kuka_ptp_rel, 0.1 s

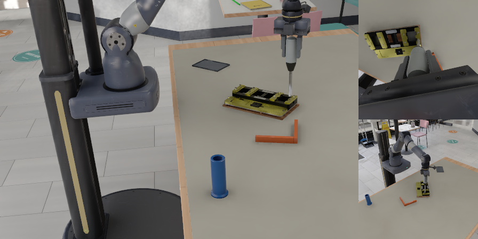R joints 6 52 53 0 75 -66, 643 -65 214, 0 0 -100, 86 -50 0, 38. Torso joints 513. Base. Camera 230 -1601 763, 1 90 -44, 100 -5 -8

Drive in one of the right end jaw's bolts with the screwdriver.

PTP_REL {A1 0.18, A2 -0.04, A3 0.19, A4 0.00, A5 -0.15, A6 -0.18}
GRIP(0.0)
